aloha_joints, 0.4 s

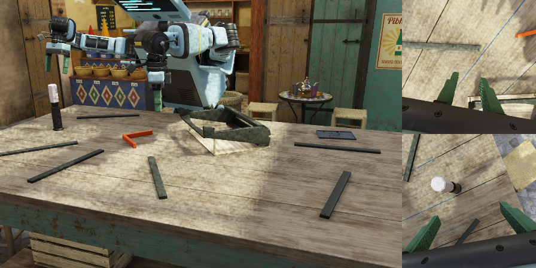R joints 134 71 -82 114 92 -96 44, 484 -369 255, 26 0 -96, 0 -100 0, 110. L joints 140 37 -111 64 108 -89 -32, 635 331 202, 0 0 -100, -83 -56 0, 39. Torso joints 354. Base. Camera 1574 1064 498, -81 -49 -32, -51 86 -1
[2.446, 0.645, -1.944, 1.117, 1.887, -1.545, -0.559, 0.35, 2.347, 1.239, -1.439, 1.998, 1.609, -1.674, 0.761, 1.00, 0.354, 0.000, 0.000, 0.000]

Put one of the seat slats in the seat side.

[2.422, 0.632, -1.947, 1.094, 1.883, -1.525, -0.330, 0.35, 2.347, 1.239, -1.440, 1.998, 1.608, -1.674, 0.761, 1.00, 0.354, 0.000, 0.000, 0.000]
